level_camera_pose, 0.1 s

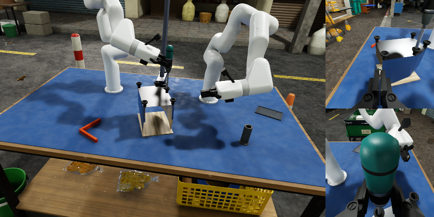R 30 360 1004, 93 34 -15, -16 0 -99, 34. L 215 453 866, -98 21 1, 1 0 100, 2. Camera 705, 2 53 85, 100 -4 0
R507590501593534485484500401034 L554613467402521501501500600002

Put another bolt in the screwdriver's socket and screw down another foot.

R508586500593534485485500401024 L554613467402521501501500600000
